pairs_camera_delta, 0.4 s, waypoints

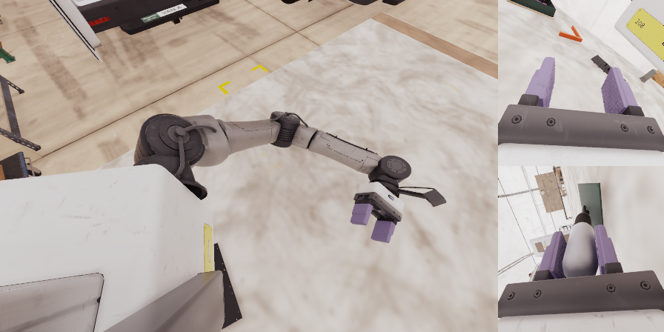R 542 604 290, 94 -13 30, -20 50 84, 34. L 292 149 400, -55 76 -36, -79 -61 -9, 60. Base. Camera 1348, 0 -42 -91

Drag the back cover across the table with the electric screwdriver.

R: position x=-16 y=-31 z=+13 rotation rx=+0.3 ry=+0.0 rz=-0.7 grip=-21 | L: position x=+0 y=+0 z=+0 | base forward=+0 left=+0 turn_left=+0.0
